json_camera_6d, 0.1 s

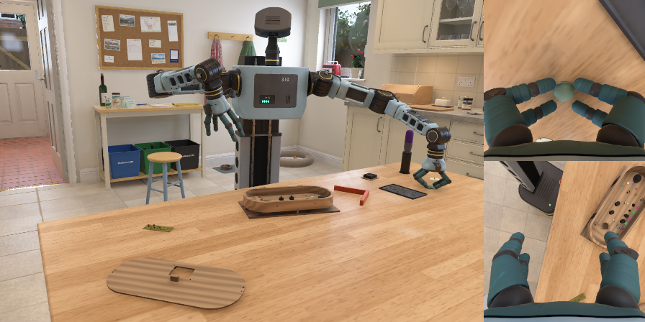R -60 -98 1299, 22 86 47, 71 19 -68, 112, tips 19 -66 131, 19 66 131, -19 66 131, -19 -66 131. L 764 115 1526, -3 97 25, -96 -9 27, 21, tips 19 19 109, 19 -18 109, -19 -18 109, -19 19 109. Base. Camera 1228, 2 -97 -25
{"right": {"position": [-0.060, -0.098, 1.299], "rotation": [0.668, -0.479, 0.569, 0.711, 0.188, -0.677], "gripper": 0.112, "thumb": [0.019, -0.066, 0.131], "index": [0.019, 0.066, 0.131], "middle": [-0.019, 0.066, 0.131], "ring": [-0.019, -0.066, 0.131]}, "left": {"position": [0.764, 0.115, 1.526], "rotation": [-0.284, 0.229, -0.931, -0.958, -0.093, 0.270], "gripper": 0.021, "thumb": [0.019, 0.019, 0.109], "index": [0.019, -0.018, 0.109], "middle": [-0.019, -0.018, 0.109], "ring": [-0.019, 0.019, 0.109]}, "base": [0.000, 0.000, 0.000]}

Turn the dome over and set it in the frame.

{"right": {"position": [-0.060, -0.098, 1.299], "rotation": [0.668, -0.480, 0.569, 0.711, 0.188, -0.677], "gripper": 0.112, "thumb": [0.019, -0.066, 0.131], "index": [0.019, 0.066, 0.131], "middle": [-0.019, 0.066, 0.131], "ring": [-0.019, -0.066, 0.131]}, "left": {"position": [0.764, 0.117, 1.527], "rotation": [-0.284, 0.229, -0.931, -0.958, -0.093, 0.270], "gripper": 0.021, "thumb": [0.019, 0.019, 0.108], "index": [0.019, -0.018, 0.109], "middle": [-0.019, -0.019, 0.109], "ring": [-0.019, 0.019, 0.109]}, "base": [0.000, 0.000, 0.000]}
